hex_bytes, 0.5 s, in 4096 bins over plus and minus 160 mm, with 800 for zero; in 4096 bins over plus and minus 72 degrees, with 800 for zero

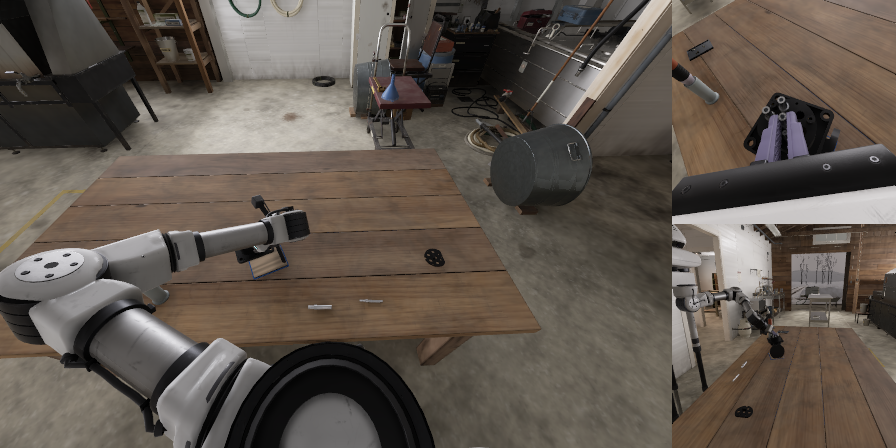R -252 554 451, -69 61 38, 47 -1 88, 9. Base. Camera 1480, 0 75 67, 100 0 0

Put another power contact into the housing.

7FE7FB8037FB7FF7FAC79800800800
